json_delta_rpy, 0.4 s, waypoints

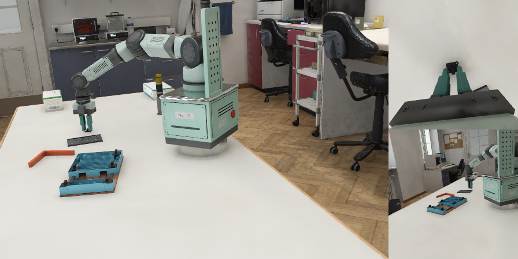R 622 -21 781, 0 0 -100, -92 -40 0, 20. Camera -783 1411 1347, 48 -83 -30, -87 -48 -6

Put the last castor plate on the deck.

{"arm": {"position": {"x": 0.8, "y": 0.0, "z": -2.7}, "rotation": {"roll": 0.0, "pitch": -0.1, "yaw": 0.0}, "grip": 0.00}}
